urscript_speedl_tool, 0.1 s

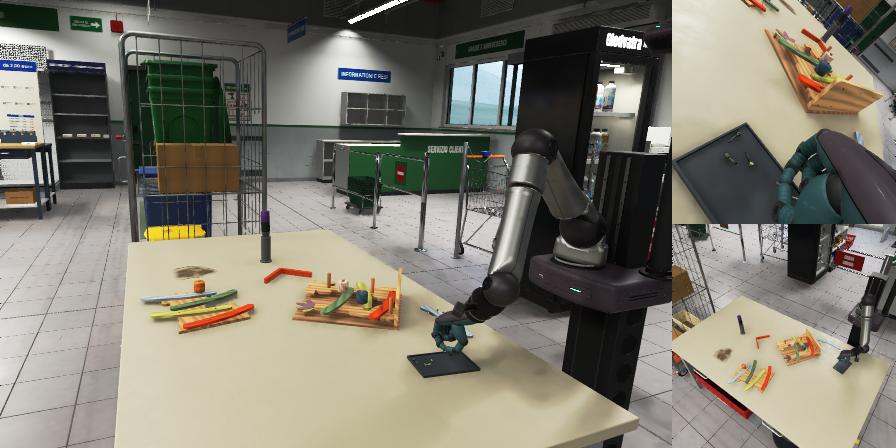R 291 554 1055, -2 100 2, -58 -3 82, 0, tips 18 41 106, 19 53 108, 7 45 63, -10 43 56, -22 42 51. Base. Camera 573, 1 22 98, 100 -3 0

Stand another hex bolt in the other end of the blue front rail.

speedl(in_tool([0.000, 0.002, -0.010, -0.09, 0.00, -0.39]), a=5)
rq_move(255)
set_thumb([0.000, 0.000, 0.000])
set_index([0.002, 0.011, 0.006])
set_middle([0.000, 0.000, 0.000])
set_ring([0.000, 0.000, 0.000])
set_little([0.000, 0.000, 0.000])
set_base([0.000, 0.000, 0.00])
